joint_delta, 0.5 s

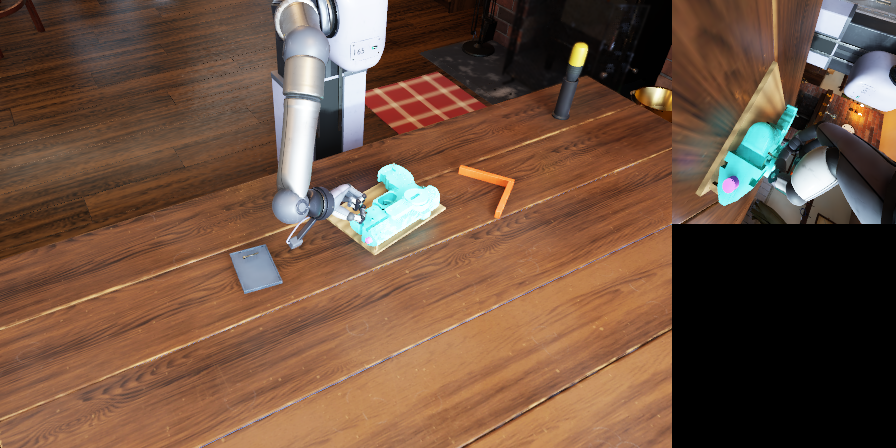R joints 108 21 -19 70 58 -96 135, 486 -219 59, 48 71 -51, -83 56 1, 0, tips 15 34 90, 16 45 91, 6 38 53, -8 37 47. Torso joints 705. Base. Camera 1269 -761 884, -64 38 -67, 50 86 1

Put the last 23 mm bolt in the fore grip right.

R474534527478506472458500t500503498i500497498m500500500r500499501 B500500500
